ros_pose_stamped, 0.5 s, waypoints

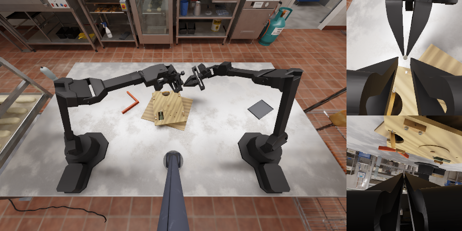R 433 -71 883, -22 90 -37, -90 -34 -29, 2. L 415 -46 915, 43 -45 -78, -89 -34 -30, 15. Head 0 60. Camera -93 0 1412, 50 0 -87, 0 -100 0
right_pose: {position: {x: 0.4334, y: -0.0708, z: 0.8829}, orientation: {x: -0.723, y: 0.402, z: 0.382, w: 0.412}}
right_gripper: {position: 0.0018}
left_pose: {position: {x: 0.4150, y: -0.0457, z: 0.9145}, orientation: {x: 0.751, y: -0.572, z: 0.326, w: 0.049}}
left_gripper: {position: 0.0149}
head: {pan: 0.001, tilt: 1.046}

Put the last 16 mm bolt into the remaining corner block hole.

right_pose: {position: {x: 0.4335, y: -0.0707, z: 0.8830}, orientation: {x: -0.723, y: 0.402, z: 0.382, w: 0.411}}
right_gripper: {position: 0.0000}
left_pose: {position: {x: 0.4225, y: -0.0573, z: 0.8995}, orientation: {x: 0.750, y: -0.573, z: 0.327, w: 0.053}}
